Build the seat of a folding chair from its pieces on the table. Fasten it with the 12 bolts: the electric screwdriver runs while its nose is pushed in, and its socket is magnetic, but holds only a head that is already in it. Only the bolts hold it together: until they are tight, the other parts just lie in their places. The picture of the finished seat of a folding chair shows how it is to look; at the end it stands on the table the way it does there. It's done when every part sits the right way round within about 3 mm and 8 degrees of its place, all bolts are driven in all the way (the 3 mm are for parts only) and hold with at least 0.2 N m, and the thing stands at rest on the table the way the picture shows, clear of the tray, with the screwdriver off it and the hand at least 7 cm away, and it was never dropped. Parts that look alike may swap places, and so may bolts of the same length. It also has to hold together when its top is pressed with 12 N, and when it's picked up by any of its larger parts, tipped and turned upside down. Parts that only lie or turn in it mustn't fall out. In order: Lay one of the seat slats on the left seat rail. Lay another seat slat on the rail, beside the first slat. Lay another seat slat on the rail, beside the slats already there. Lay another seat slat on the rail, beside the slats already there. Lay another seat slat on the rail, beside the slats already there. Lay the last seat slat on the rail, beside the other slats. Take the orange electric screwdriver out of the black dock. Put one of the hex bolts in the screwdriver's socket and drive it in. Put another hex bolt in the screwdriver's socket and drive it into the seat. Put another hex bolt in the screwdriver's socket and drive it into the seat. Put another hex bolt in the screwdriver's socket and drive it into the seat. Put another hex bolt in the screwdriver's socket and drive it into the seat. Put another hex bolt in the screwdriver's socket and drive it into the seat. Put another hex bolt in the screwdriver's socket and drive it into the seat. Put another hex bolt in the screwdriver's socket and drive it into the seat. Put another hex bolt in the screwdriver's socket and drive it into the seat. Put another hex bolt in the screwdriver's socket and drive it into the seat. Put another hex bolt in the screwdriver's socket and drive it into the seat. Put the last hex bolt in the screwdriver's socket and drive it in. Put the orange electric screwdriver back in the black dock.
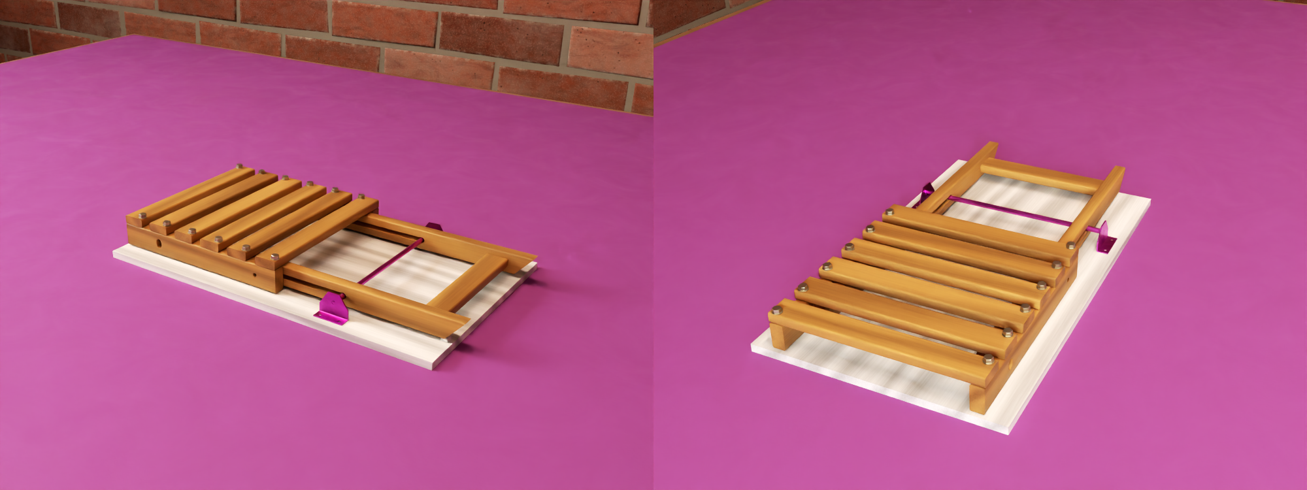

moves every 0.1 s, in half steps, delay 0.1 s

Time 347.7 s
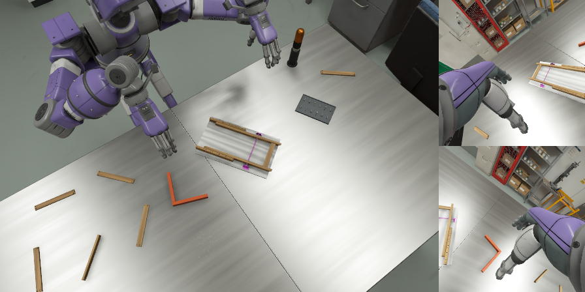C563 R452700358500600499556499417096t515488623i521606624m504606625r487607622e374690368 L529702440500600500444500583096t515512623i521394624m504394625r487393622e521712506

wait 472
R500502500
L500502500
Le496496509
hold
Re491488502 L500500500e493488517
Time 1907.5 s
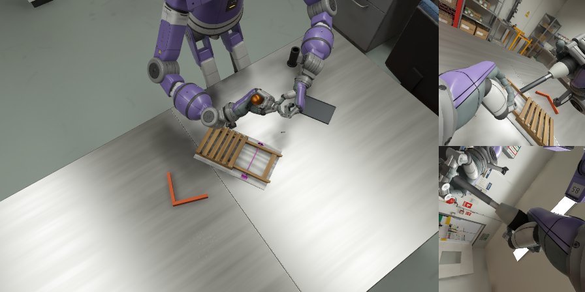C563 R540703384581478446539453579000t536565602i520537570m506535570r491532564e441724442 L546740404414540467462494592000t518458606i519449607m507455562r489456555e597719515

Rt498505497
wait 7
Rm501510487
hold
hold
Rt498505498
hold
Rm500510486
hold
hold
hold
hold
Rt499505496
hold
Rm499510486
Rt498505497i501509485
hold
hold
hold
hold
Rr500512490
hold
Rm500510487
Rr499512490
hold
hold
hold
R498498500 L500502500500502498500t500496498i500503499
R494490497502502500500 L502504500501502492500t500494497i501504498
R489480494504504501500 L506508499501504484500t500495497m500500501
R482466488504506503500m501510486 L510514500503506472500t500498498i500501499m500501503r501502503
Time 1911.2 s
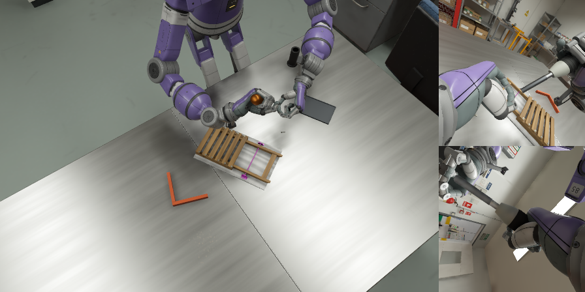C563 R539702383581478446540453579000t536565602i520537570m505535570r491532564e440723442 L546741404416544469463495593000t518458606i519448607m507455562r489456555e598718514

R473452483504506503500 L516520501508508459500t500502499i500497500m500500507r501501505
R464438475506508503500 L522526500508512447500t500506500i499493501m500501510r500502507
R457430469507510505500i502508485r498512490 L525532499510514437500t500504501i499495501r500501506
R455430467507512505500t498505498 L525536499510514435500t500506501i499495501m499500505r500501505
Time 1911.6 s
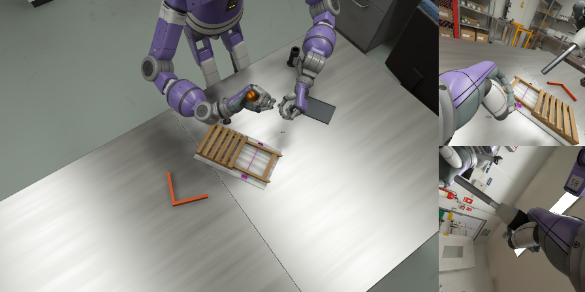C563 R533692379578481441545451575000t536565602i520537570m506535570r491532564e432718440 L550747405432569477469502595000t518462606i519444608m507456571r490459562e599715510

R455432467507512503500 L523536498510514435500r500501503
R459438470507510503500m500510486 L521544498510514435500m500500501e498482459
R464446475507508505500 L519550495510514437500
R471462480506508503500 L517552497508512445500
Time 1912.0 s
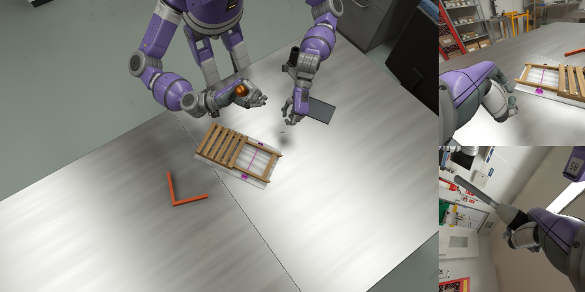C563 R524679372574486434552449569000t536565603i520537570m506535570r491532564e424709437 L556756404468594487481507598003t518466606i518440608m506456574r490460566e599712502

R480476488 L514554501508508457500
R489488494502504500500 L510556500506506471500
Rt498506496m499510486r499512490 L504552499503504482500
R500498500 L502542500
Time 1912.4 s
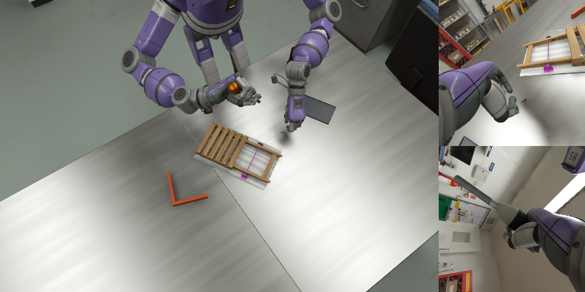C563 R520675370572488431555448566000t536565603i520537570m506535570r491532564e422707437 L560768404495600493489506599003t518466606i518440608m506456574r490460566e595713498

L498530500
L500516500
L500506500
hold
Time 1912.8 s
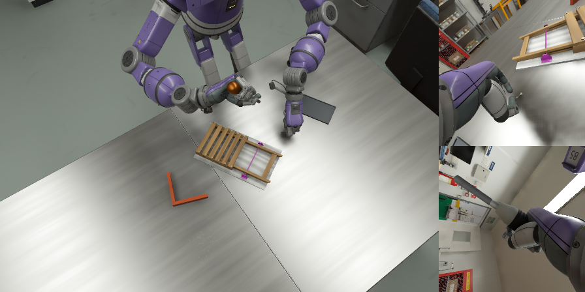C563 R520674370572488431555448566000t536565602i520537570m505535570r491532564e422707437 L560773404497600493489506599003t518466606i518440608m506456574r490460566e593715498

hold
hold
hold
Rm500510487
hold
Rt498506496
hold
hold
hold
hold
hold
hold
hold
hold
hold
Rm501510486
hold
hold
hold
hold
Rm500510486
hold
hold
hold
hold
Rm499510486
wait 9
Rm500510487
hold
hold
hold
L498502500500502500500
L494506499500506500500
L492508499498508500500
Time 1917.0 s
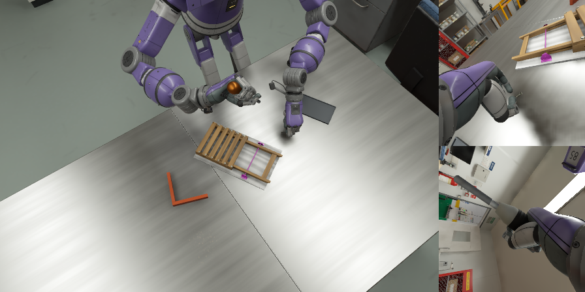C563 R520674370572488431555448566000t536565602i520537570m505535570r491532564e422707437 L560774404496600493491506599003t518466606i518440608m506456574r490460566e593715498

L492508499498508500500
Rt498505497r500512490 L492508499500508500500
L494510499500506500500
L494512499500504500500
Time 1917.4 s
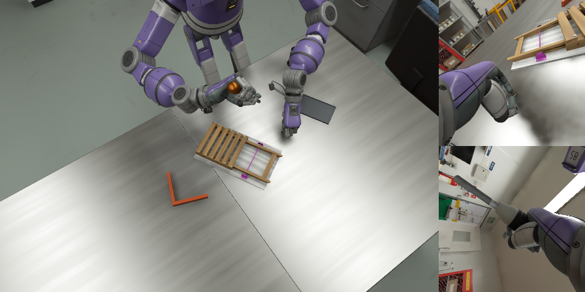C563 R520674370572488431555448566000t536565602i520537570m505535570r491532564e422707437 L559776404496600493496507600003t518466606i518440608m506456574r490460566e592715498

Rr499512490 L496512501500502500500
Rm500510486 L498512502
L502512502
L502510500
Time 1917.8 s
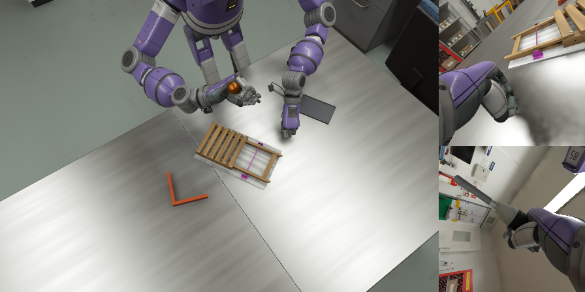C563 R520674370572488431555448566000t536565602i520537570m505535570r491532564e422707437 L558778404496600493497507600003t518466606i518440608m506456574r490460566e592716498

L500500500
L500498500
hold
Rr498512490 Lt499500501
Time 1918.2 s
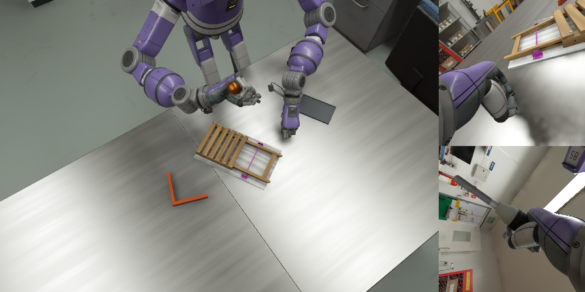C563 R520675370572488431555448566000t536565602i520537570m505535570r491532564e422707437 L558778404496600493497507600003t518466606i518440608m506456574r490460566e592716498

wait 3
L502502500
L502506500
Lt500499499i500501499
L500506502t500497498i500504498m500500498r500500499
Ri501509485 Lt501495498i501505497m500500497r500500497
L500504500i501505498m500500497
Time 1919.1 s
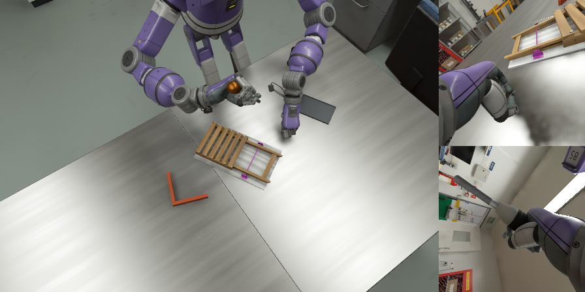C563 R520674370572488431555448566000t536565602i520537570m505535570r491532564e422707437 L558778404496600493497507600000t517464605i519443607m507456573r490460565e591716498

Rr499512490 Lt501496499m500500497r500500497
L500502500i500502500m500500497r500500497
Lt500498500i500502500m500500497
L500504500t500498500i500503499m500500497r500499497
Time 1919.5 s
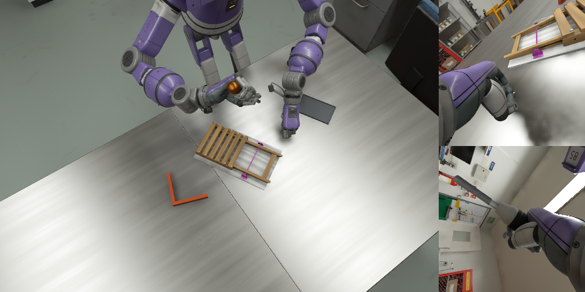C563 R520674370572488431555448566000t536565602i520537570m505535570r491532564e422707437 L558778404496600493497507600000t518460604i519446606m507456569r490460561e591716498

Lt500497500m500500497r500499497
Lm500500497
L500506500t500499501i500501500m500500497r500499498
Lm500499498
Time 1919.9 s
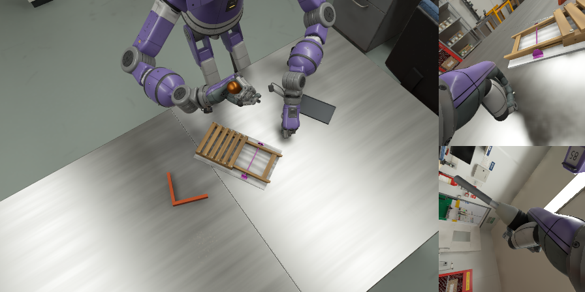C563 R520674370572488431555448566000t536565602i520537570m505535570r491532564e422707437 L558778404496600493497507600000t518460604i519446606m507456565r490459558e591716498

Lm500499500r500499500
Lm500500502r500500501
Lr500500502
Ri502508485
L500504502m500500501
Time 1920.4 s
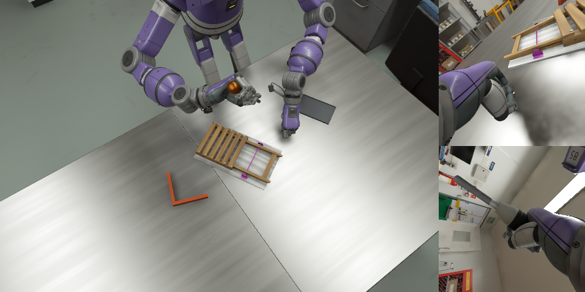C563 R520674370572488431555448566000t536565602i520537570m505535570r491532564e422707437 L558778404496600493497507600000t518460604i519446606m507456566r490458558e591716498

hold
Li500502499
Lr500500501
hold
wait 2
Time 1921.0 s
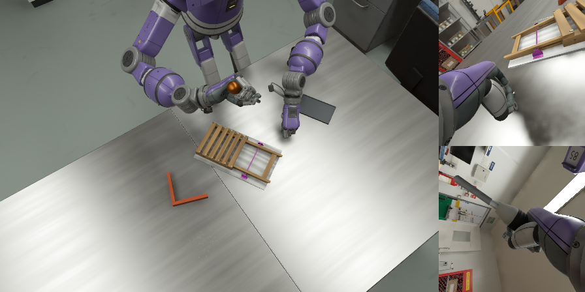C563 R520674370572488431555448566000t536565602i520537570m505535570r491532564e422707437 L558778404496600493497507600000t518460604i519446606m507456567r490458560e591716498

Le431564534
L500502500
L505498507i500503499
L506484503t500499500
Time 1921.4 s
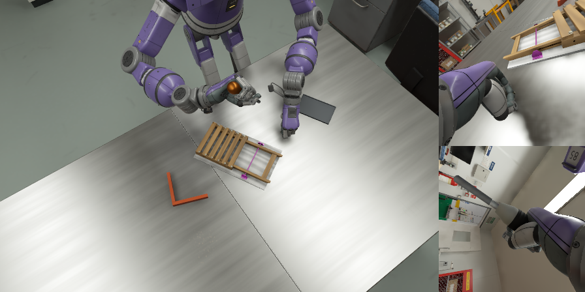C563 R520674370572488431555448566000t536565602i520537570m505535570r491532564e422707437 L558778404496600493497507600000t518460605i519446607m507456567r490458560e583724502

L504474499t500498499r500500499
L500474498t500496499i501504498m500500499
Lt500496498i501505497m500499498r500500498
L500496500t500495498r500499498
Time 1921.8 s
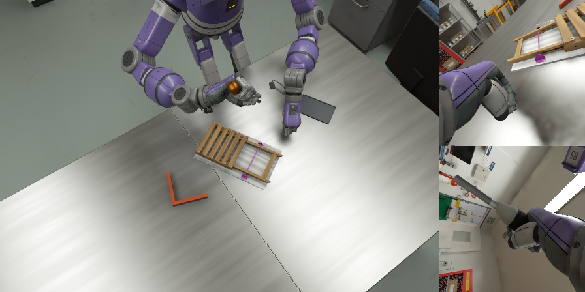C563 R520674370572488431555448566000t536565602i520537570m505535570r491532564e422707437 L558773404496600493497507600000t518460605i519447607m507455565r490458558e584723503

Lm500499498r500499498
Lm500500498r500499498
hold
Li501506497
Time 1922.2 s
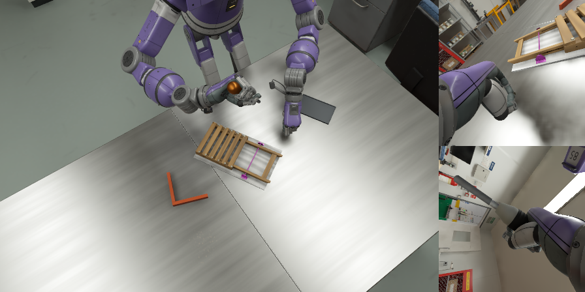C563 R520674370572488431555448566000t536565602i520537570m505535570r491532564e422707437 L558773404496600493497507600000t518459605i519447607m507455563r490457556e584723502

Rr500512490
hold
Lt501495497
hold
Rr499512490
hold
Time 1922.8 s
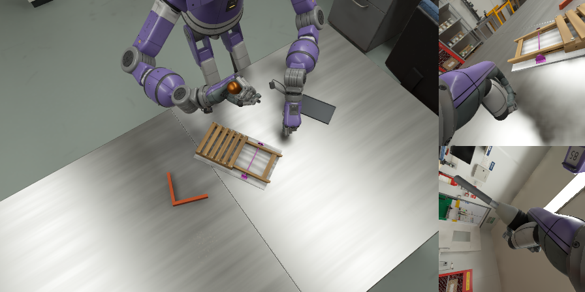C563 R520674370572488431555448566000t536565602i520537570m506535570r491532564e422707437 L558774404496600493497507600000t518460606i519447607m507455563r490457556e584723502

hold
hold
hold
Rr498512490
Rm500510487
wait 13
Rr499512490
hold
L500496500
L500486502
L501474504
L499456504498498500500
L495442507493496503500
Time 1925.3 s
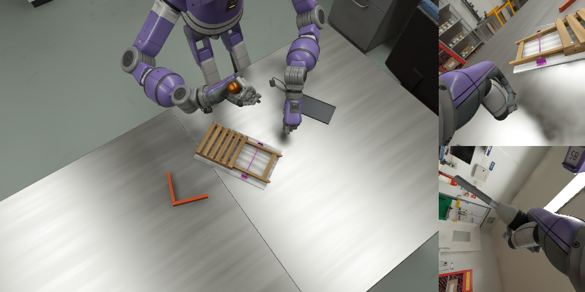C563 R520674370572488431555448566000t536565602i520537570m506535570r491532564e422707437 L558768404496600492497508600000t518460606i519447607m507455563r490457556e586722503

L488432512486490508500
R504502503 L480428519477484514500
R507508505 L473428515467482522500
R512516510500498500500m500510486 L470432510461480533500
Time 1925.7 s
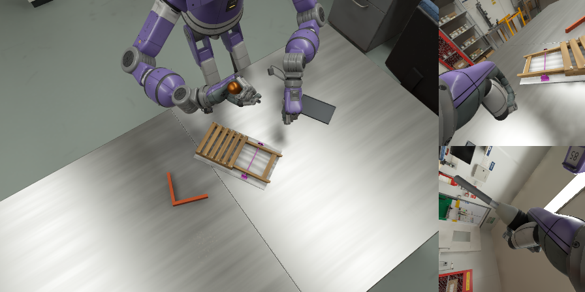C563 R521675370572488431554448566000t536565602i520537570m506535570r491532564e422708437 L554754407488596476486522597000t518460606i519447607m507455563r490457556e585726510

R520526514 L471442501463484544500e480526549
R528536515500496500500 L477452494468490553500
R529542518498496500500 L486464487479496559500
R529544520498496500500 L495476485488500563500
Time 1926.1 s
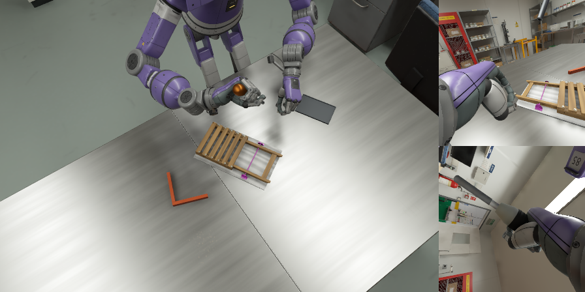C563 R526682373573486433552449568000t536565602i520537570m506535570r491532564e426713438 L548743405460580456468533589000t518460606i519447607m507455563r490457556e582729518

R529548520500496500500 L498488487498500567500
R527548517500496500500 L499496494506498566500
R525546517498496500500 L496500499509496559500
R525546519 L495502503510496553500
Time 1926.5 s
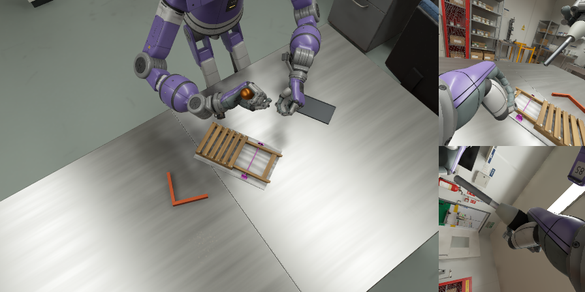C563 R532693378575484436550450571000t536565602i520537570m506535570r491532564e431718441 L546740403427552456455510589000t518460606i519447607m507455563r490457556e585728519

R525542519500498500500 L497504507509496538500
R525542519 L499504508507496528500
R523536517500498500500
R520530514
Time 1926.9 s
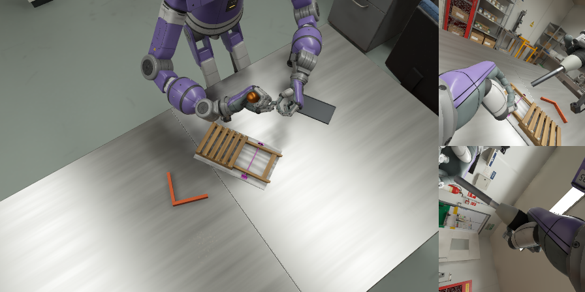C563 R537700381576484437549450571000t536565602i520537570m506535570r491532564e436723445 L546740405420542457452499588000t518460606i519447607m507455563r490457556e584729521

R517522507 L498500500500500500500
R511516504
R506508503
R502504502
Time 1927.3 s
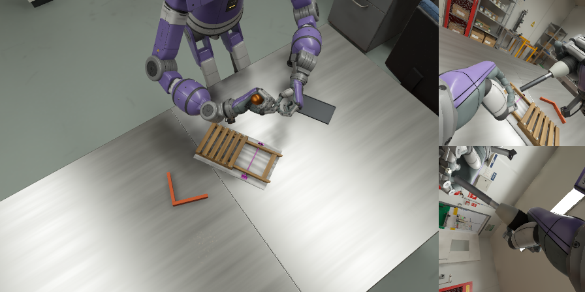C563 R539704382576484437549450571000t536565602i520537570m506535570r491532564e438725446 L546740404420541457452499588000t518460606i519447607m507455563r490457556e584729521

hold
hold
hold
hold
Rr500512489
hold
hold
hold
Rr499512490
hold
hold
hold
hold
Rr498512490
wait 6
R500498502500496500500
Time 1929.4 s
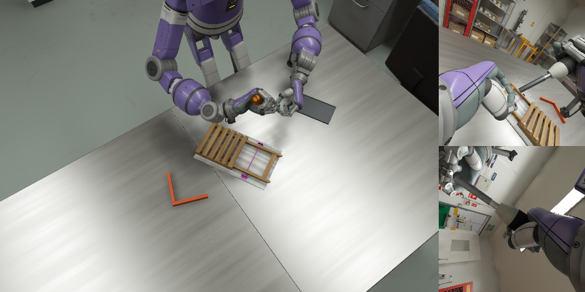C563 R539704382576484437549450571000t536565602i520537570m506535570r491532564e438725446 L546740404420542457452499588000t518460606i519447607m507455563r490457556e584729521

R499498504498492498500
R501498504497488495500r499512490
R501498504495486493500
R502498502495486493500
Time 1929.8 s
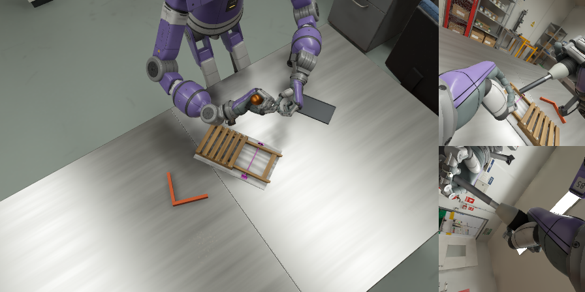C563 R540704383580479443541450576000t536565602i520537570m506535570r491532564e440724444 L546740405420542457452499588000t518460606i519447607m507455563r490457556e584729521

R502500502497490495500
R504500503498494498500
hold
hold
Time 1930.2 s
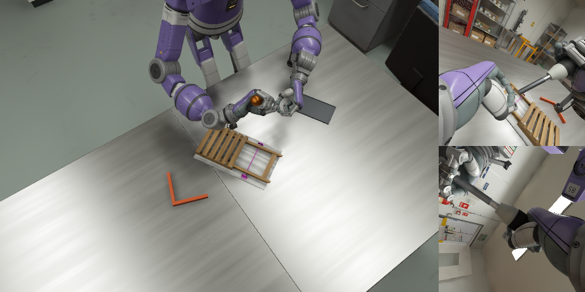C563 R540704384582476448536451579000t536565602i520537570m505535570r491532564e442725442 L545740404420542457452499588000t518460606i519447607m507455563r490457556e584729521

hold
R500500500m499510487 Lt500495497
hold
hold
hold
hold
R500498500500500500500
hold
hold
Rm500510486
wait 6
R500502500502500500500
R500504498504500499500
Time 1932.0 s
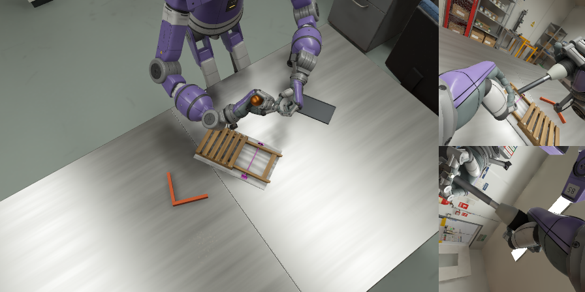C563 R540704384582476448536451579000t536565602i520537570m505535570r491532564e442725443 L546740405420542457452499588000t518460606i519447607m507455563r490457556e584729521

R502506498m500510487
R504506501
R502508500505506505500
R499508496511516508500
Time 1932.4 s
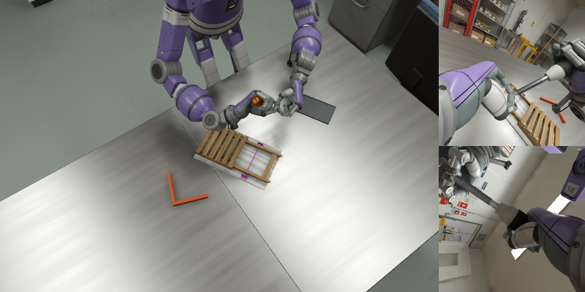C563 R541706384582476447536449579000t536565602i520537570m505535570r491532564e443725443 L546740404420542457452499588000t518460606i519447607m507455563r490457556e584729521

R499506496511516508500
R500502500504506503500
R502500502494492497500
R505496507487478491500
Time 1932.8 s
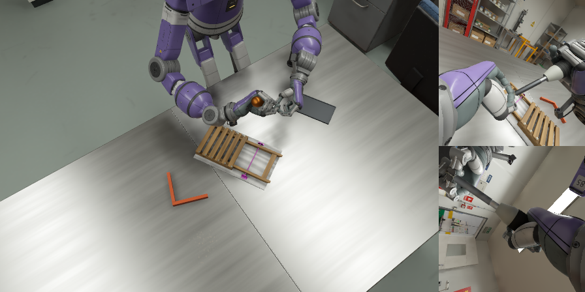C563 R540707383578481441543448574000t536565602i520537570m505535570r491532564e442726445 L545740405420541457452499588000t517460606i519447607m507455563r490457556e584729521

R506492511486474489500
R506492511487476491500m501510486
R505496507494490497500
R502500500504504503500 Lt501495498
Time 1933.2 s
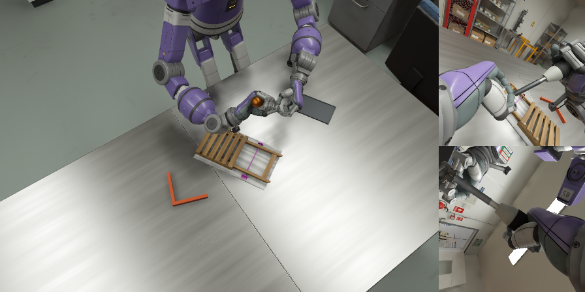C563 R542705386585470456527453584000t536565602i520537570m506535570r491532564e446725440 L546740405420542457452499588000t517460605i519447607m507455563r490457556e584729521

R499506494513518509500
R496508489518526512500
R496508491516524511500
R495504495511516506500m500510486
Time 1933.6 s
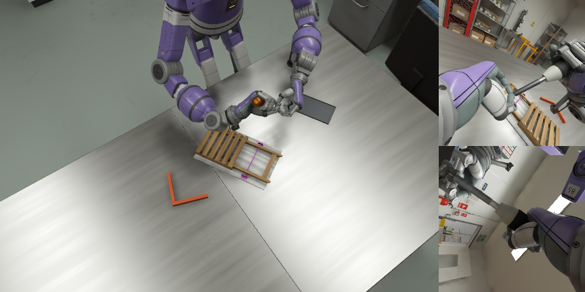C563 R541707384580479444539448576000t536565602i520537570m506535570r491532564e442726445 L546740405420541457452499588000t517460606i519447608m507455563r490457556e584729521

R498502500502502500500
R503496507493486495500
R505496507491484492500
R503496505495490495500
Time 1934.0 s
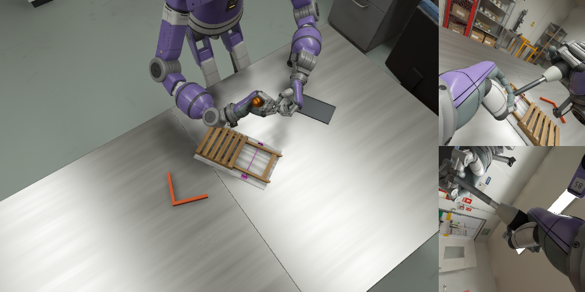C563 R541707384581476447536449578000t536565602i520537570m506535570r491532564e443726443 L546740405420542457452499588000t517460606i519447608m507455563r490457556e584729521

R502500502m499510486
L500498500
hold
hold
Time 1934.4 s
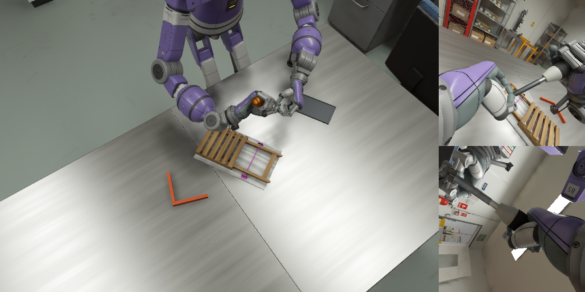C563 R541707385582476448535449579000t536565602i520537570m505535570r491532564e444725443 L546740405420541457452499588000t517460606i519447608m507455563r490457556e584729521

hold
hold
hold
Rr500512490
hold
hold
Rm500510487r499512490
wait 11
Rr498512490
hold
hold
hold
Rr499512490
hold
Rm501510486
hold
hold
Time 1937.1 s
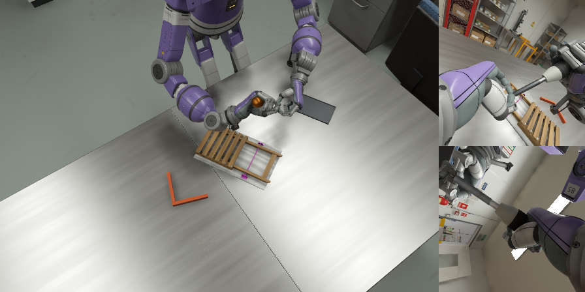C563 R541707384582476448535449579000t536565602i520537570m506535570r491532564e444725443 L546740405420541457452499588000t517460606i519447608m507455563r490457556e584729521

hold
hold
Rm500510486
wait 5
Ri501509485m499510486
hold
hold
hold
hold
Rr500512490
hold
hold
Ri502509485m500510486r499512490
hold
hold
hold
Lt502495497
hold
hold
hold
hold
Rm501510487
hold
hold
hold
hold
Rm500510486
hold
hold
Rr498512490
Rt498506497
Rm499510486
hold
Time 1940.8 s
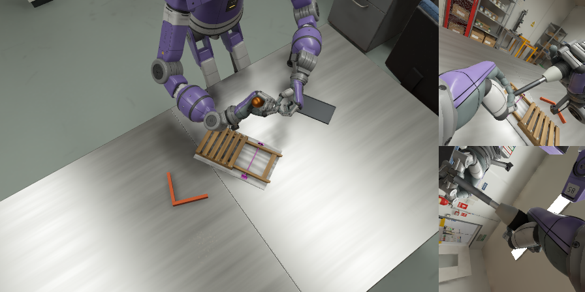C563 R541707384582476448535449579000t536565602i520537570m505535570r491532564e444725443 L546740405420541457452499588000t518460606i519447607m507455563r490457556e584729521

Rr499512490
hold
hold
hold
Rt498506496
Ri502508485
hold
Rm500510487
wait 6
Rr500512490
Rm501510486
Rt498506496
Rr499512490
Lt501496498i501503497
Lt500499499i500501499
Rm500510486 Lt500501500i500499500
Lt500502500i500499500
R500498500 L502498500t500501500
R498494500 L507494505t500501500i500498500
R492490499500502502500m499510486 L513494509502500500500t500503500i499496500
